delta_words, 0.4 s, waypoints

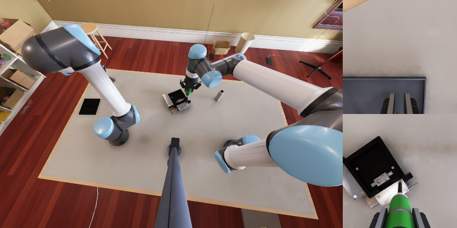R 118 623 471, 1 100 3, 99 0 -12, 31. L -610 787 745, 1 100 0, 50 0 86, 10. Camera 842, 0 91 42, 100 0 0

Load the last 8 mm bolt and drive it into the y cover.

R down 5 tipaway 0 close 31 L right 0
